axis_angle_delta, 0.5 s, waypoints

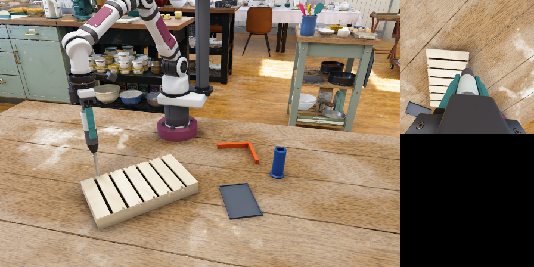R 414 -131 960, 2 -1 -100, -73 -69 -1, 35. Camera 1113 360 1376, -86 -20 -47, -23 97 0

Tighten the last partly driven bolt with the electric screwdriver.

position: -0.2 -0.1 -0.3; rotation: 0.86 0.50 0.09 0.5; gripper: 0.1
